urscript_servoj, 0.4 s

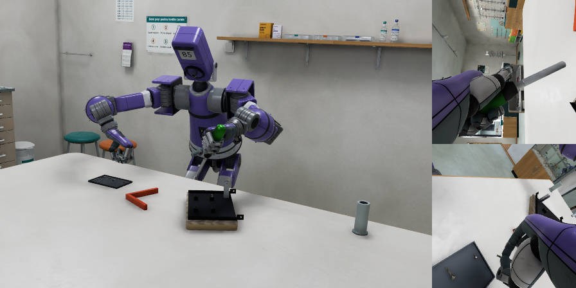R joints 114 39 -74 77 105 -76 -72, 598 -137 846, 21 -6 -98, -21 97 -11, 0, tips 18 41 105, 19 54 107, 7 44 68, -10 42 61. L joints 104 41 -43 62 77 -41 -71, 795 306 975, 77 22 -60, -44 86 -25, 0, tips 65 -96 79, 21 -31 72, 5 -28 60, -11 -25 55. Torso joints 294. Base. Camera 2004 725 1324, -92 -31 -23, -33 94 4
servoj([1.9917, 0.6829, -1.2911, 1.3391, 1.8295, -1.3323, -1.2579]) # right
rq_move(255) # right
set_thumb([0.018, 0.041, 0.105]) # right
set_index([0.019, 0.054, 0.107]) # right
set_middle([0.007, 0.044, 0.068]) # right
set_ring([-0.010, 0.042, 0.061]) # right
servoj([1.8192, 0.7093, -0.7490, 1.0825, 1.3380, -0.7136, -1.2378]) # left
rq_move(255) # left
set_thumb([0.065, -0.096, 0.079]) # left
set_index([0.021, -0.031, 0.072]) # left
set_middle([0.005, -0.028, 0.060]) # left
set_ring([-0.011, -0.025, 0.055]) # left
set_torso([0.294])
set_base([0.000, 0.000, 0.0000])

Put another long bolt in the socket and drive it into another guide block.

servoj([2.0218, 0.6212, -1.3176, 1.4101, 1.7857, -1.3035, -1.3487]) # right
set_thumb([0.018, 0.042, 0.105]) # right
set_index([0.019, 0.053, 0.106]) # right
servoj([1.7821, 0.5911, -0.6521, 1.0333, 1.6132, -0.8422, -1.3412]) # left
set_thumb([0.065, -0.095, 0.080]) # left
set_index([0.022, -0.031, 0.066]) # left
set_middle([0.005, -0.032, 0.059]) # left
set_ring([-0.011, -0.029, 0.051]) # left
set_base([0.000, 0.000, -0.0001])
